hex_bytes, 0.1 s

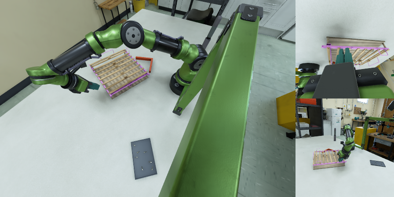R -278 432 307, 26 87 41, -85 0 53, 6. Camera 528, 0 88 47, 100 0 0

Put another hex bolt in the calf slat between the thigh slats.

80583085C82C7C084CFFF
